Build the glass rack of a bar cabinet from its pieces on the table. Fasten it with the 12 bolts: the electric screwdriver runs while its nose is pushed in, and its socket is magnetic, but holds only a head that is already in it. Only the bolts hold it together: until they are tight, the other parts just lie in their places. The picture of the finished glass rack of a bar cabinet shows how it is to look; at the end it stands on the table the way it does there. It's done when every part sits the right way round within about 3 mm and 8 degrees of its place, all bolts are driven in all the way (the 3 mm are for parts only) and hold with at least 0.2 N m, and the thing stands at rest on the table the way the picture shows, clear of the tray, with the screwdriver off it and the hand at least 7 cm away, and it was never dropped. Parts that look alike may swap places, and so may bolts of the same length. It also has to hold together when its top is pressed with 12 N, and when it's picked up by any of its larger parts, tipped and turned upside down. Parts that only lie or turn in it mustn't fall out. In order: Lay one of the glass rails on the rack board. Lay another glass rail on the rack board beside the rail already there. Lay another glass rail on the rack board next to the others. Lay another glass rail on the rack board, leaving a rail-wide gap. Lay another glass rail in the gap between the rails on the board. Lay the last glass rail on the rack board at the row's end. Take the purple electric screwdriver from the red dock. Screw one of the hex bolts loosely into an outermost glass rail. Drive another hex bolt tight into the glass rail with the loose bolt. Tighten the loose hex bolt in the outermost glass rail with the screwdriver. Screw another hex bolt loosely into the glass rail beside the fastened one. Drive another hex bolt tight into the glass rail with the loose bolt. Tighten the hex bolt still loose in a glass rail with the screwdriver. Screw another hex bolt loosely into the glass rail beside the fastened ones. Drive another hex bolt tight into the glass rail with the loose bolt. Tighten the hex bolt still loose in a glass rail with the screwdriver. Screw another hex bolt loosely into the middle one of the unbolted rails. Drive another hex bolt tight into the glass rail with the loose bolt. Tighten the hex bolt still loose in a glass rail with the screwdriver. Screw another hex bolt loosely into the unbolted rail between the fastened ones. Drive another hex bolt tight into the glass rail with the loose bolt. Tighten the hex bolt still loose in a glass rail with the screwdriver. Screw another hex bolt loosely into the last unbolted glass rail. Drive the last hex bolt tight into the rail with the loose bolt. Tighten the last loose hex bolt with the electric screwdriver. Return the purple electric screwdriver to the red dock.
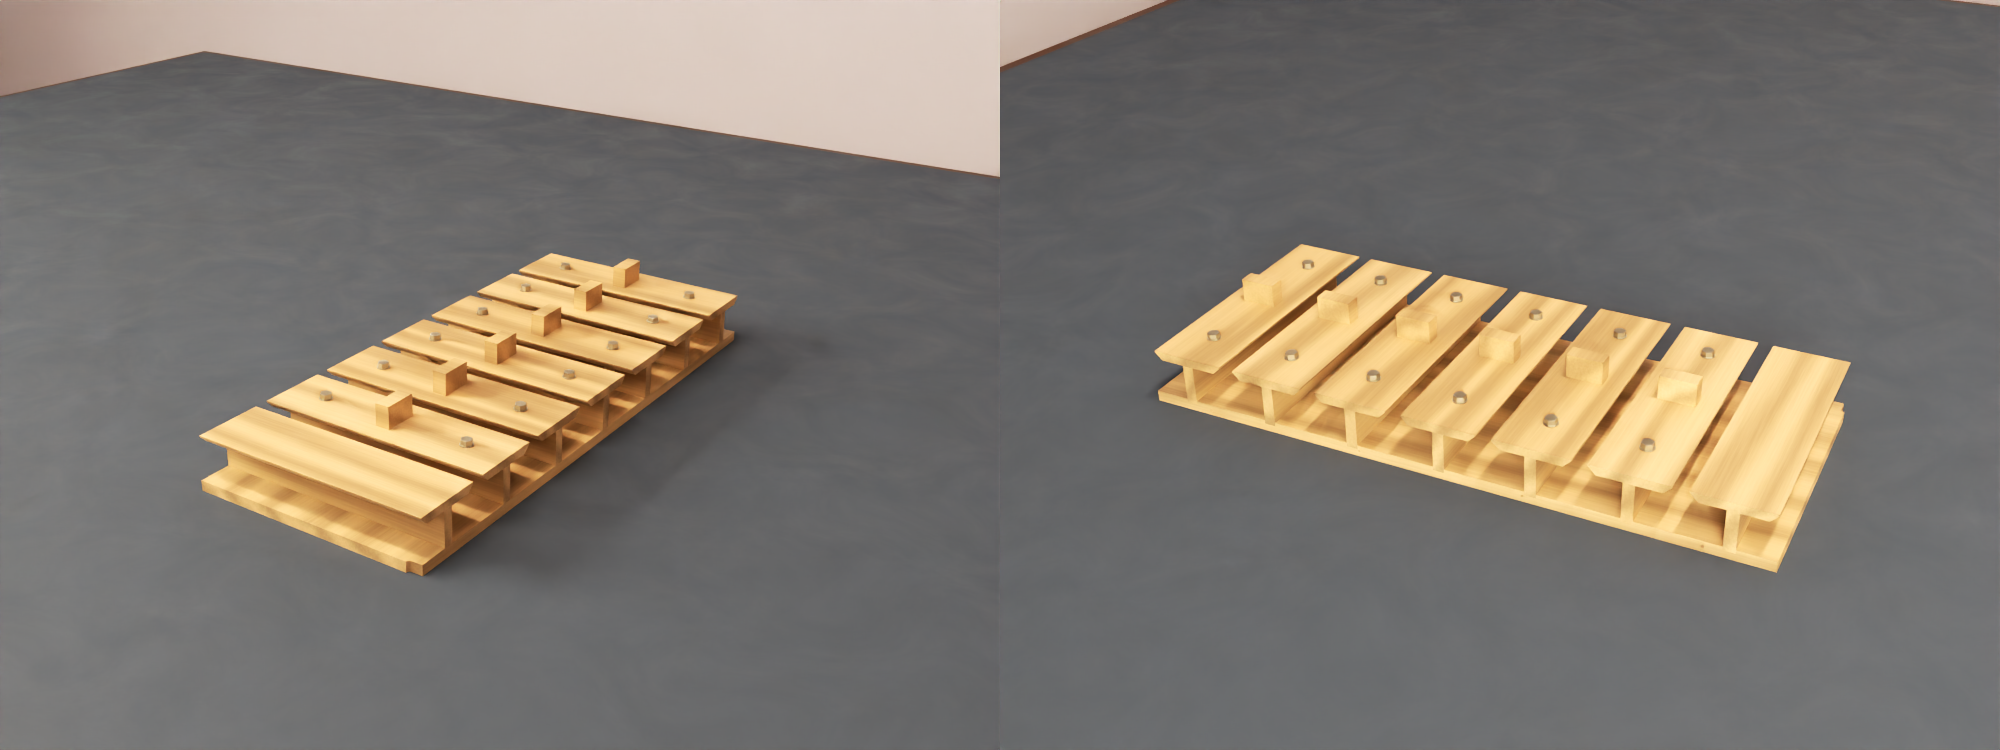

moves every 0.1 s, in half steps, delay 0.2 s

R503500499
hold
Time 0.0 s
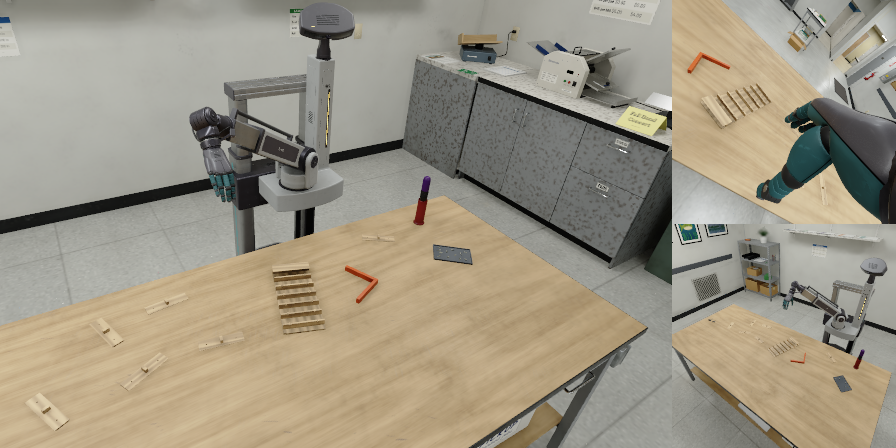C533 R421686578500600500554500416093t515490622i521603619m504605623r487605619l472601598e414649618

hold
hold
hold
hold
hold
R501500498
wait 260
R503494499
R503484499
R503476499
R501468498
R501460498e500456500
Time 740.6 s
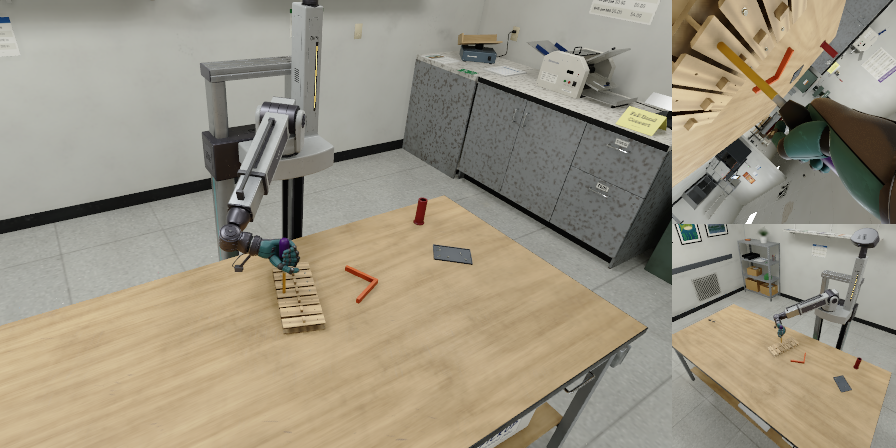C533 R485722526573511433564523573000t536565601i519531573m505529574r492526568l480527567e436699563

R500504500
R501506498
R503508499
R503508499
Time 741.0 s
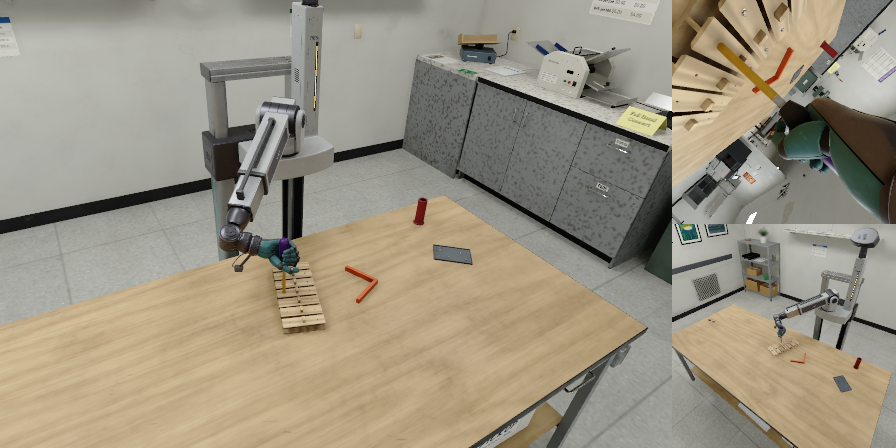C533 R485722526573511433564523573000t536565601i519531573m505529574r492526568l480527567e436699563

R501508498
hold
hold
hold
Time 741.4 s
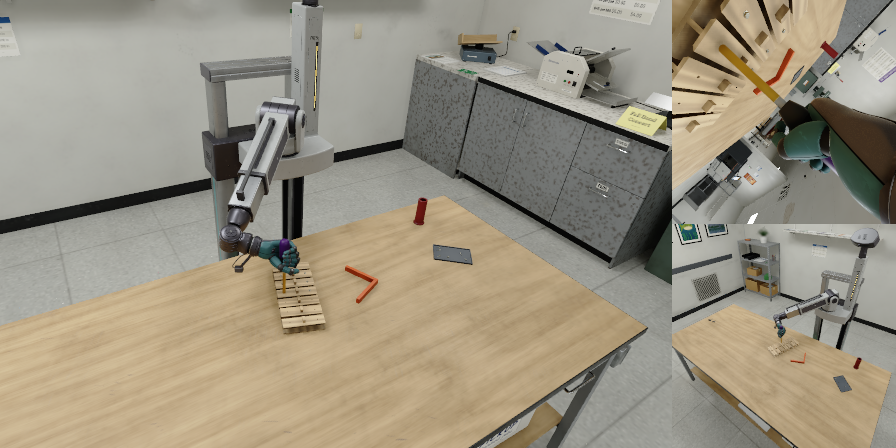C533 R485723526573512433564523573000t536565601i519531574m505529574r492526568l480527567e436699562

R500506500
hold
hold
Rl503501486
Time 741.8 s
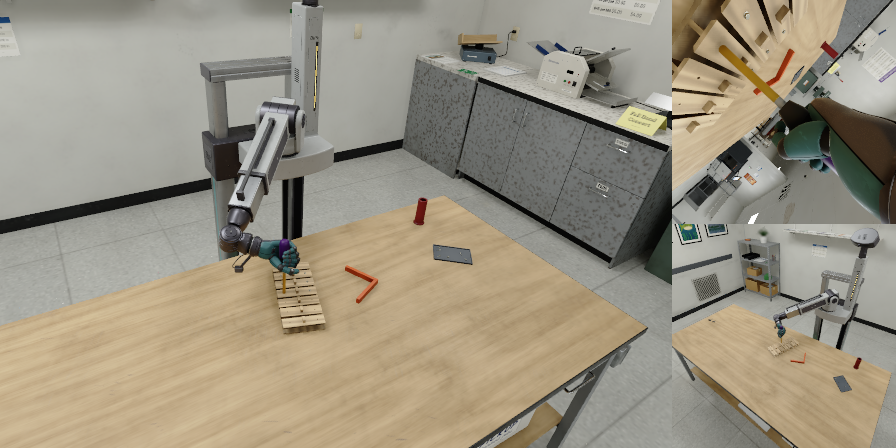C533 R485723526573512433564523573000t536565601i519531574m505529574r492526568l480527567e436699562

R501506498
hold
hold
R500506500
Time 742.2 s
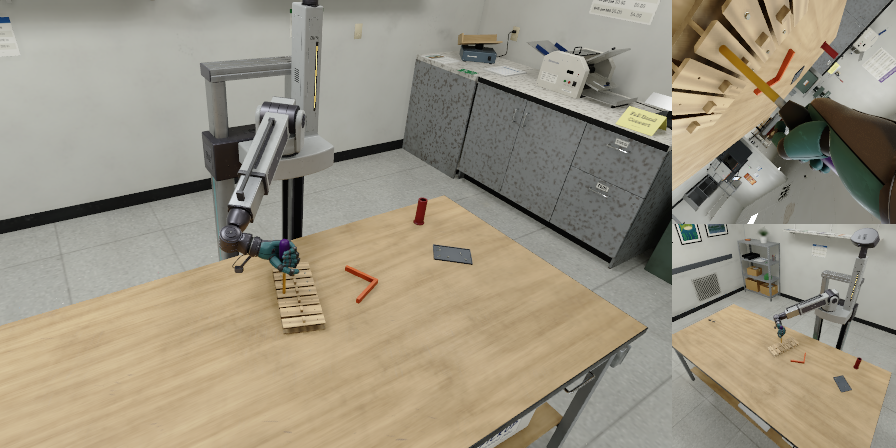C533 R485723526573512433564523573000t536565601i519531574m505529574r492526568l480527567e436700562

Rr500500495
R501506498
Rt499502500
hold
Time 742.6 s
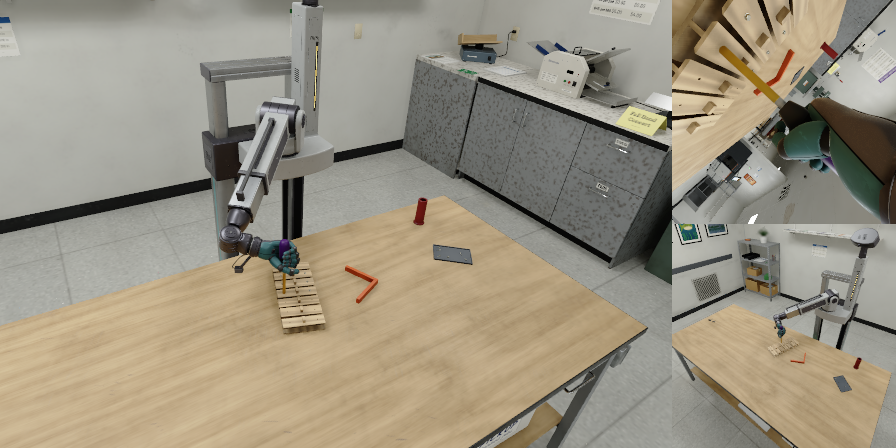C533 R485723526573512433564523574000t536565601i519532574m505529574r492526569l480528567e436700562

Rl502501486
hold
Rt498503498
hold
Rr500500494
hold
hold
hold
hold
hold
Rl503501485
hold
Rt498502498
Rr501500494
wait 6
Rt498502500
hold
hold
hold
hold
Rr500499494
hold
Ri501498494
hold
Rr500500494
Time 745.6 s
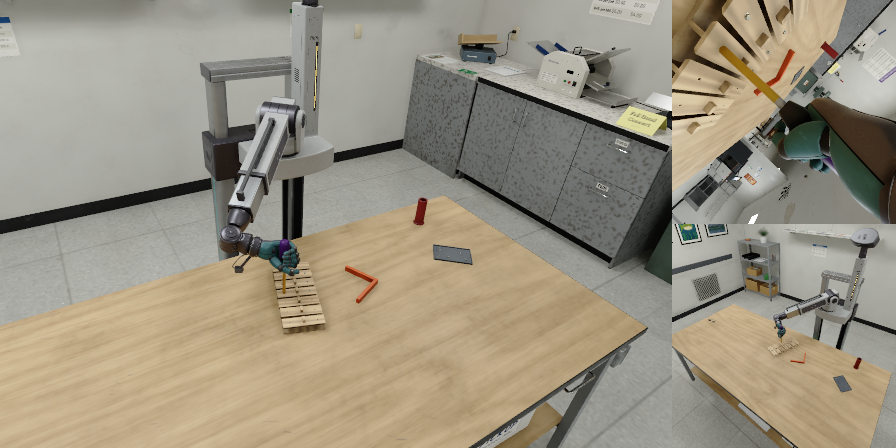C533 R485723526573512433564523573000t536565602i519532574m505529574r492526568l480528567e436700562

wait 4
Ri501499494
hold
hold
hold
R503504499500500500500r500501494
R504500500498500504500
R511498500498502510500
R523504501497502518500t498501499
R532510502496502524500t498501500
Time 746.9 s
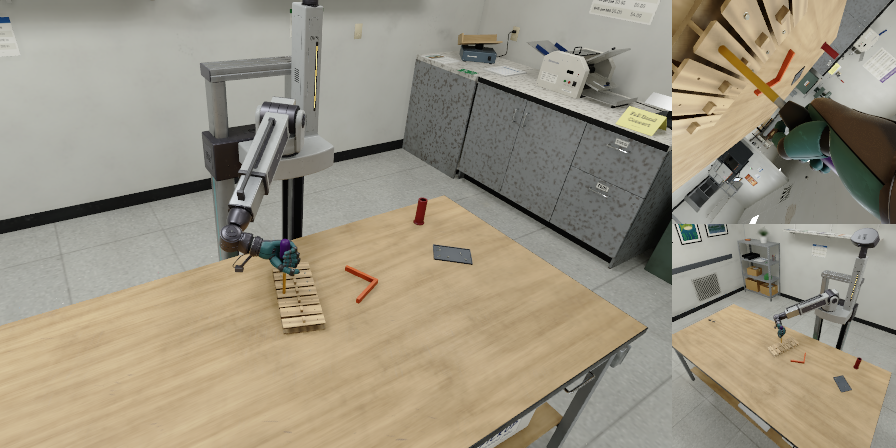C533 R486723526573514433563525573000t536565602i519531574m505529574r491526568l480528567e437697563

R533512503496502531500t498500500
R533514503495504533500t498501500
R533516505494504530500i501500494
R527516503495504528500
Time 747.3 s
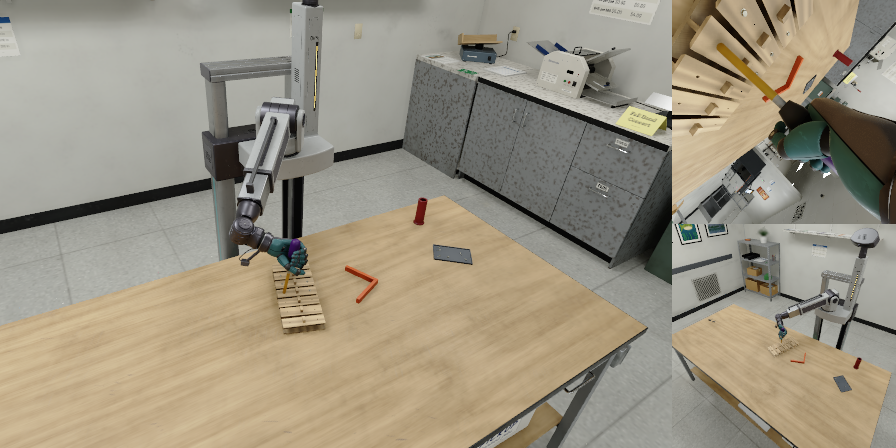C533 R492725526568526431558539571000t536564602i519531573m505529574r492526568l480528567e448691566

R519512501495504522500
R513508501496504514500
R506502500499502508500
R502494501
